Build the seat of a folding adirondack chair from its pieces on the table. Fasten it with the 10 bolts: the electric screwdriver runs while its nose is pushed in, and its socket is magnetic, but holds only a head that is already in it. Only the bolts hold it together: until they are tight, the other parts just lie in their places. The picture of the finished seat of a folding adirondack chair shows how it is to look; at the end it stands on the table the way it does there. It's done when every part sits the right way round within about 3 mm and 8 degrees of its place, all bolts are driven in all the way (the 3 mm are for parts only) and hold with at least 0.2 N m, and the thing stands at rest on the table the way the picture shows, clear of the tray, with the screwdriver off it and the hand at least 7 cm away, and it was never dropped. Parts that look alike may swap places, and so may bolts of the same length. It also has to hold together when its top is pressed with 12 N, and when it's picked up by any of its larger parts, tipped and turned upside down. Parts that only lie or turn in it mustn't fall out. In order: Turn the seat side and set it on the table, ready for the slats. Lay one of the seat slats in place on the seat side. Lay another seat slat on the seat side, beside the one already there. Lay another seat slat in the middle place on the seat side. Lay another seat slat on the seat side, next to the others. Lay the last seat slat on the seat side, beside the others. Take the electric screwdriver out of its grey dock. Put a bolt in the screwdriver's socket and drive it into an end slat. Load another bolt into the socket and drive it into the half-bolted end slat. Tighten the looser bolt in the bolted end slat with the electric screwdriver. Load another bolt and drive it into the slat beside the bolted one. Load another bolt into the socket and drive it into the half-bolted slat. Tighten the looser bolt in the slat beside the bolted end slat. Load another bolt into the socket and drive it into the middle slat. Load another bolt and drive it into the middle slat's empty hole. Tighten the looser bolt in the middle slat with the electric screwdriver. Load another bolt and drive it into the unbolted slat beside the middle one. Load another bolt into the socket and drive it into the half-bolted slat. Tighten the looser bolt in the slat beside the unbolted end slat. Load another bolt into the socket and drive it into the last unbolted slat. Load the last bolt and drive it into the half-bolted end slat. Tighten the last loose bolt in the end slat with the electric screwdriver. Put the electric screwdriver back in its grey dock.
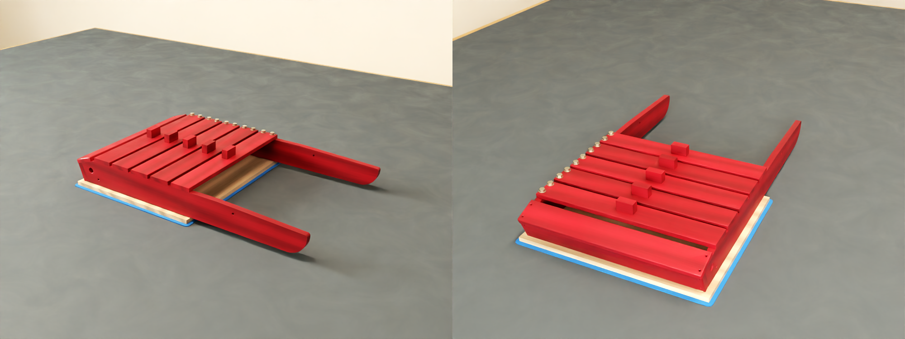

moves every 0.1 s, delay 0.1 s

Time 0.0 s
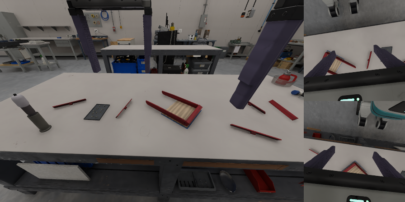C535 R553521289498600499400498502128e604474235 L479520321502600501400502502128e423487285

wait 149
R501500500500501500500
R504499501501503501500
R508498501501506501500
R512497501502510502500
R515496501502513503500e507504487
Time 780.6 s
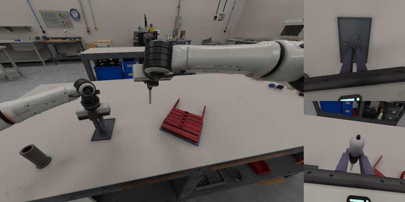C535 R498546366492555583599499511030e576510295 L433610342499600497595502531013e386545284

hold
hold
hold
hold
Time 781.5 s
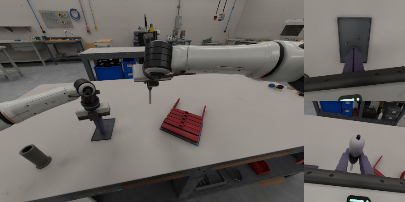C535 R498546366492555583599499511030e576510295 L433610342499600497595502531002e386545284

L500501500
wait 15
R499499500500502500500 L500499500
R497499500500506500500 L500494500500501499500
R494501501500511500500 L502485501500504497500
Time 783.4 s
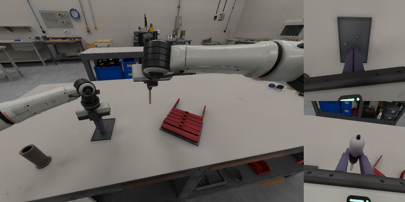C535 R498546366494555584600499508030e575510295 L433610342499600497595502530002e386545284

R491505502500517500500 L506475503500509493500
R491509502500519500500 L512471506501515489500
R493512500500514500500 L518474508503521484500
R497512500501508500500 L524479510505525481500
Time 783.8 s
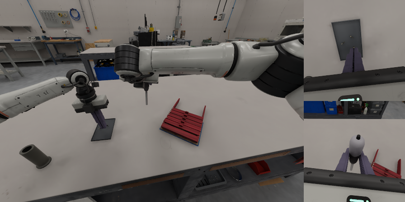C535 R494549367514555582599499484030e559510297 L437599344512599498599489513002e385542284

R500507500501504500500 L527485512507527479500
R500503500500501500500 L529491513509527479500
L528494514511526479500
L528496514513525478500
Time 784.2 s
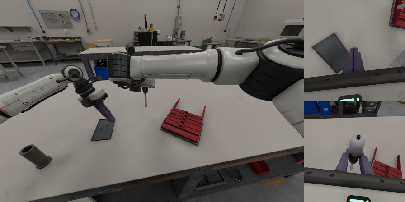C535 R493552367519555582598499479030e554511297 L450593349541591498587460471002e386545284

L527497514515523478500
L526498513517522479500
L526498513520521479500
L526498513521519478500
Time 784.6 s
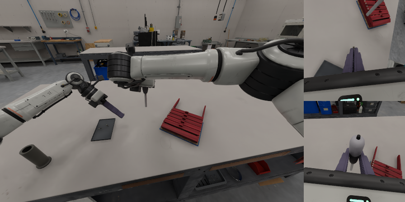C535 R493552367518555582598499479030e554512297 L462592355568574498554449433002e389553286

L526498513522517478500
L527498512524516479500
L529498512525514479500
L530497512525511479500
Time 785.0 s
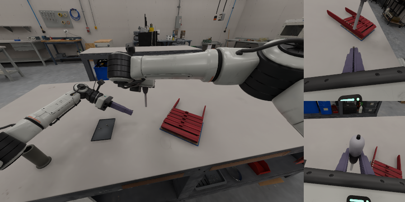C535 R493552367518555582598499479030e554511297 L473590360588548499518465408002e396562288

L530497510523508481500
L529497507520506484500
L526498504514504489500
L520499502508502495500
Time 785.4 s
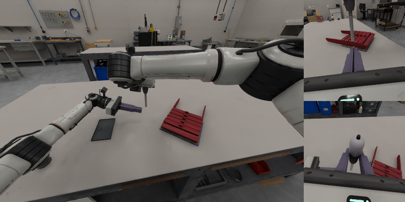C535 R493552367518555582598499479030e554511297 L485589364597525499501491400002e408571291

L512499501504500498500
L506500500
hold
L501499500
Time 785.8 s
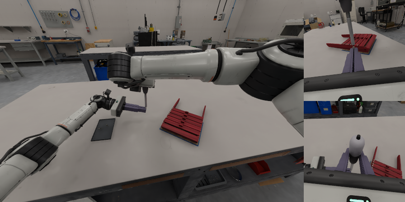C535 R493552367518555582598499479030e554511297 L491589364598520500500499400002e412573291

hold
hold
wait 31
R500501499
R500503499
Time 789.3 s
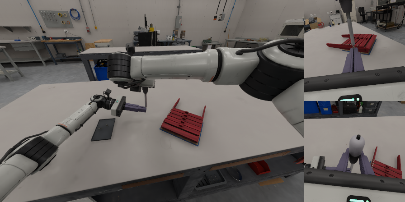C535 R493552367518555582598499479030e554511297 L491589364598520500500499400002e412573292

R500505500
R500505500
R500503500
hold
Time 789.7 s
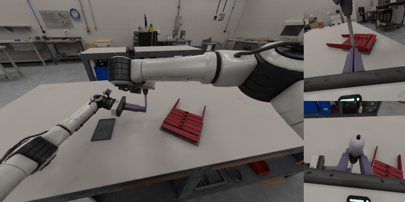C535 R493554367518555582598499479030e554512298 L491589364598520500500499400002e412573292

R500501499
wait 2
R501501498
R501501499
R501500500
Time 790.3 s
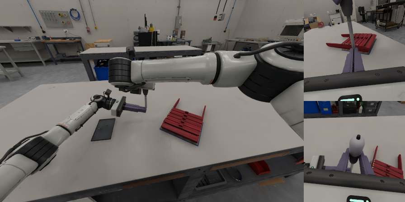C535 R493554366518554582598499479030e554513298 L491589364598521499500499400002e412573292

R501500501
R500501501
R499501501
R498501500
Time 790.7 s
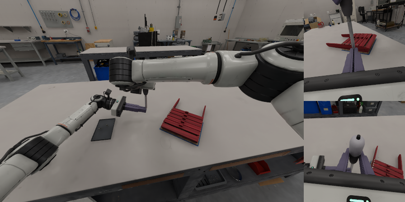C535 R494554367518555582598499479030e554513298 L491589364598521500500499400002e412573292

R499501498
R500500497
hold
R502501499 L500499500
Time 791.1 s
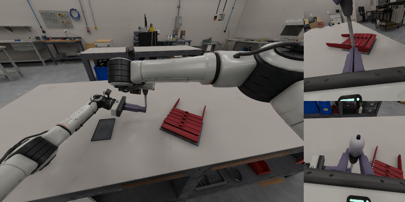C535 R493554366519554582598499479030e554512298 L491589364598521499500499400002e412573292

hold
R502501501
R500501501
R499500502
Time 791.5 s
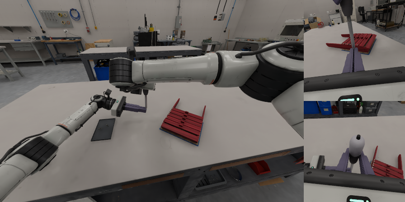C535 R494554366518554582598500479030e555513298 L491589364598521499500499400002e412573292

hold
hold
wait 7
R500502500
R499504499
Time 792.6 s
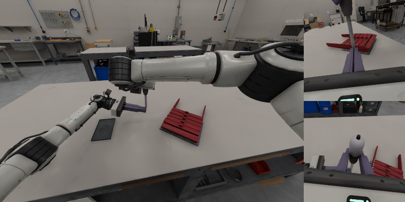C535 R493554367518555581598499479030e554513298 L491589364598521500500499400002e412573292

R499505499
R498506499
hold
hold
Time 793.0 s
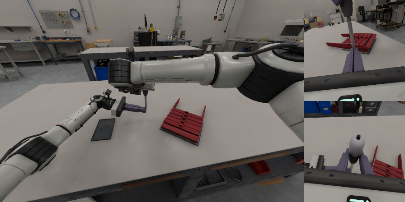C535 R493555367519555582598499479030e554513298 L491589364598521500500499400002e412573291

R500503500
hold
R499502500
R499500500
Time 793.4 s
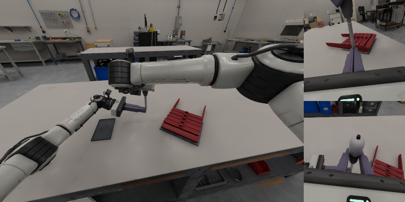C535 R493555367519554582598498479030e554513298 L491589364598521499500499400001e412573292

R500499500
R500499500
hold
hold
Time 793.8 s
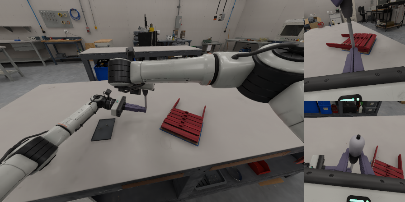C535 R493555367519555582598498479030e554513298 L491589364598521500500499400001e412573292

hold
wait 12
L500499500500500499516
hold
hold
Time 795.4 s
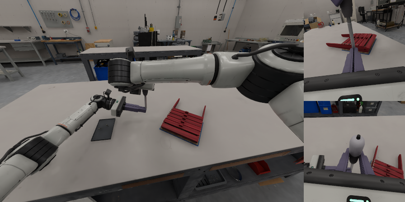C535 R493555367519555582598499479030e554513298 L491589364598520500500499400002e412573292

hold
R500499500 L500499499500501500500
hold
L499501499
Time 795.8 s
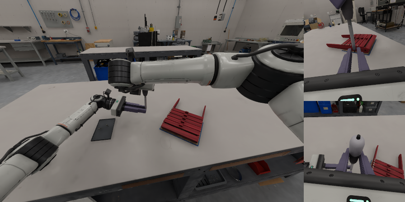C535 R493555367518555581598499479030e554513298 L491588364598520499499499400018e412573292

R500496500 L495499499
R501493500 L491494498502499501500
R503489500499497500500 L492487495508499504500
R506487500497493499500 L497483491515500508500
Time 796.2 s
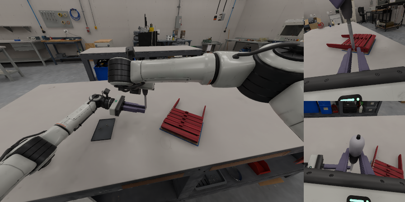C535 R493554367518555582598499479030e554513298 L489587364598521500500500400018e410572291

R512490500495486499500e536491496 L508482488522500512500
R517495499493478499500 L517483486527501514500
R520500498492471499500 L521485487529503516500
R519504497492467499500 L522488488530504517504e489481501
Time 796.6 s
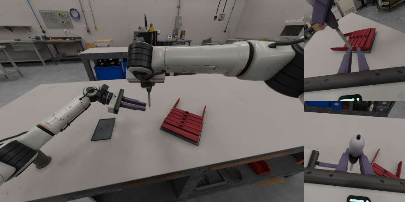C535 R498550367502561579600496500030e569510296 L492579359593536509497531405018e400570286

R518506496494466500500 L522491488529506518500
R517505495496466501500 L521492489528507518500
R517506495498467502500 L521495490527508517500
R516505496500468503500 L521497490525509517505
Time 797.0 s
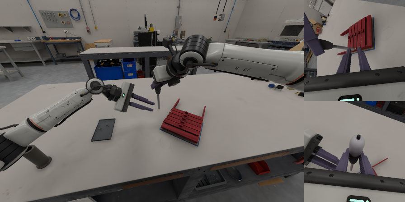C535 R507552367465568565587498550030e596518291 L502576353582554522476566429022e397562288

R516506496502468504500 L520498490524510517500
R517507496504469505500e514540495 L520499490524510517500
R516511496505470506500 L521501490525511518500
R514515495505472507500 L522503490525512519500
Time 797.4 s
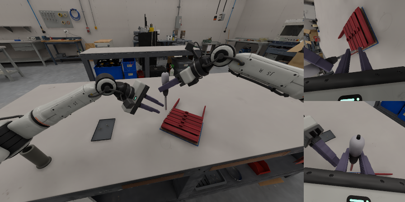C535 R515555366434563541554501584030e607532286 L511575348570563534449577463027e401556293

R510515496505478506500 L522504489525513520500
R505515497503486504500 L523507488525513520505
R502511498502493501500 L524509490525513520500
R500507499 L525511491525513521500
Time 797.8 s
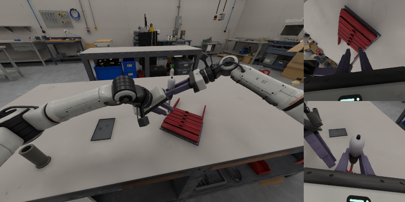C535 R520561366419555520523499597030e605543287 L521577343558567547423564504027e411550299

L525514493524513521500
R500501500 L525518497523513522500
R500500500 L523521503520511520500
L520522507516509517500
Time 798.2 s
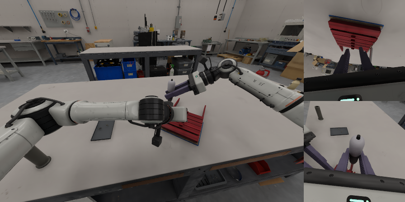C535 R520563365419555519521498598030e605544287 L532584341547564561412528539032e427545304

L515519509511506512500
L509515509506503506500
L505510507502501502500
L502506504
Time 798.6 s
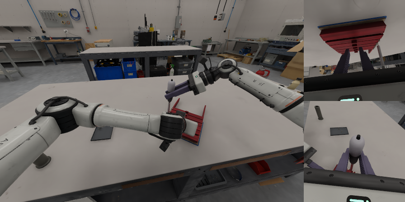C535 R520564365419555519522498598030e605544287 L539593345541561568414503550032e438545305

hold
hold
hold
hold
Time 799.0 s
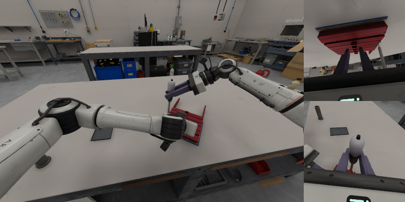C535 R520564365419555519522498598030e605544287 L539594346541561568414502550032e438546305

hold
hold
hold
hold
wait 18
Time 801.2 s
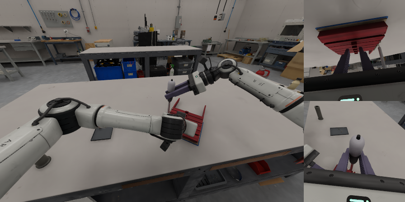C535 R520564365419555519522498598030e605544287 L539594346541561568414502550032e438546305

hold
hold
hold
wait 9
L501501502
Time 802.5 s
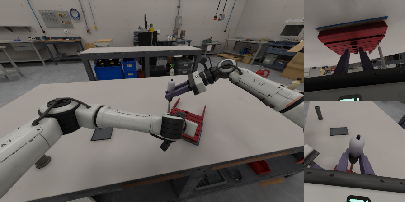C535 R520564365419555519522498598030e605544287 L539594346541561568414502550032e438546305

L502504506
R500500499 L503506508
R499501499 L504506507
L504506506
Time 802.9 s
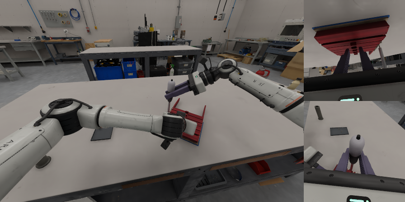C535 R520564365419555519522498598030e605544287 L540596349541561568414502550032e439546305

L503505505
R500501499 L502504504500500500468
R500502499
R500502500 L500500500
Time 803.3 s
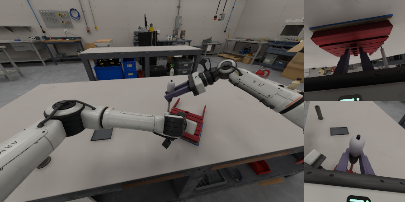C535 R520564365419555519522498598030e605545287 L542598350541561568414502550032e441547305

R499502500
R499502500
R499501499
hold
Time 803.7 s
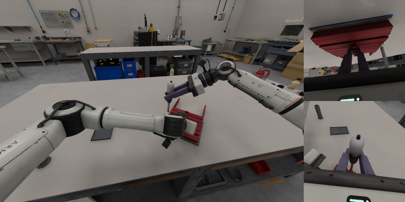C535 R519566365419555519522498598030e605545287 L542598350541561568414502550017e441548305

R501499498
R502499498
R503499500499500501500
R502499502
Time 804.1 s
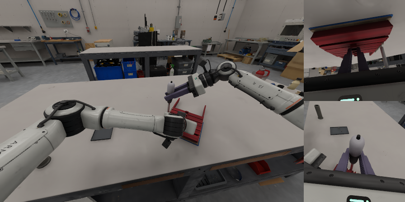C535 R520566365418555519522498598030e606546286 L542598350541561568414502550017e441548305

R500500503
R499499502
R498498501
R498499499
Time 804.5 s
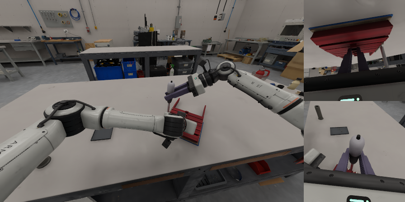C535 R520566366418555518521499598030e605546287 L542598351541561568414502550017e441547305

R498500497501500500500
R500499496
R502499497
R503499499
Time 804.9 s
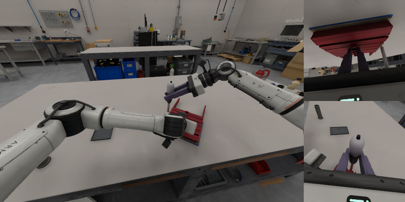C535 R519565365419555519522498598030e605545287 L542598350541561568414502550017e441547305

R503500501
R502500503499500500500
R500500504
R499499503
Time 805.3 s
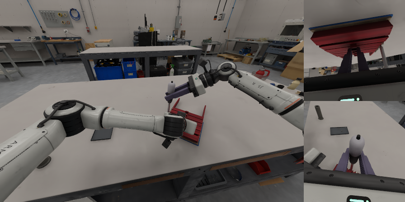C535 R520566365418554519521499598030e605546287 L542598350541561568414502550017e441547305

R499499500
R499499498
R500499498501500500500
hold
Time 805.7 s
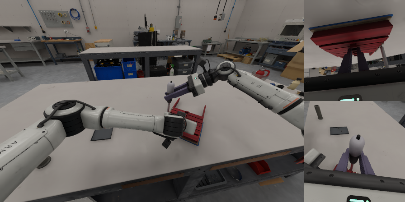C535 R520566365418555519522499598030e605546287 L542598351541561568414502550017e441547305

hold
hold
hold
hold
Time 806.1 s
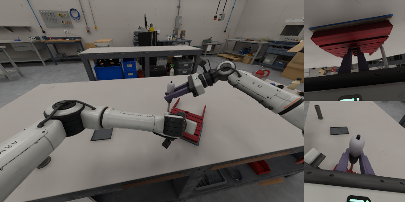C535 R520566365418555519521498598030e605546287 L542598350541561568414502550017e441547305

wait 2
R500500500
R500501500
R500502500
R500503500
R500503500
R500502501
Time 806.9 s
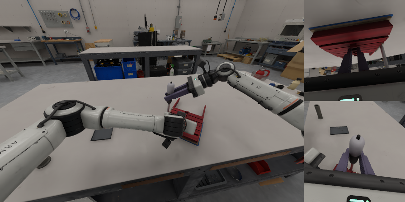C535 R520567365418555519521498598030e605546287 L542598351541561568414502550017e441547305

R499502500
R499502499
R500502499
R502502500
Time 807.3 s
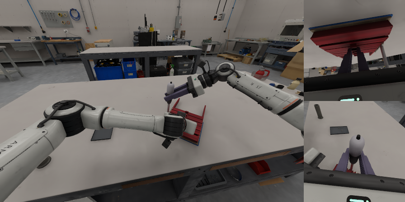C535 R519567365419555519521498598030e605546287 L542598351541561568414502550017e441548305

hold
R500502500
hold
hold
